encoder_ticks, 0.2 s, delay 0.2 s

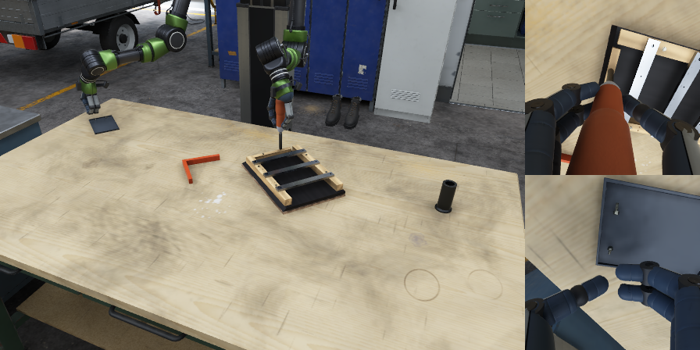R joints 26 19 71 -42 -83 -87, 525 -528 43, 11 -8 -99, 42 91 -2, 7, tips 0 -13 130, 12 12 131, -12 12 131. L joints 5 4 109 -30 -85 -133, 516 314 145, 2 -1 -100, 54 84 0, 19, tips 0 16 143, 12 -22 146, -12 -18 145. Torso joints 658. Base. Camera 1759 776 764, -78 -33 -53, -39 92 0
2349,2269,2856,1573,1102,1061,7,0,-13,130,12,12,131,-12,12,131,2110,2096,3285,1707,1077,539,19,0,16,143,12,-22,146,-12,-18,145,658,0,0,2048

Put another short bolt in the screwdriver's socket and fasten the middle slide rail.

2345,2261,2802,1561,1153,1105,7,0,-13,130,12,12,131,-12,12,131,2112,2089,3271,1711,1093,546,4,0,-4,135,12,-3,140,-12,-3,140,657,0,0,2048
